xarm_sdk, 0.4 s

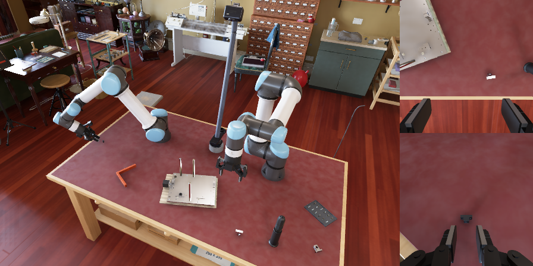R 321 -794 45, -42 57 -70, 81 59 0, 26. L 498 259 313, 2 0 -100, 0 100 0, 85. Camera 1371 488 1252, -72 -33 -61, -42 91 2
right.set_servo_cartesian([321.1, -794.4, 45.3, -179.9, -45.3, 125.9])
right.set_gripper_position(256)
left.set_servo_cartesian([498.4, 259.5, 313.4, -179.9, 0.9, -180.0])
left.set_gripper_position(850)

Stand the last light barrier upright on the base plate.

right.set_servo_cartesian([311.8, -781.9, 29.8, -179.9, -45.3, 125.9])
left.set_servo_cartesian([498.4, 259.4, 313.4, -179.9, 0.9, -180.0])
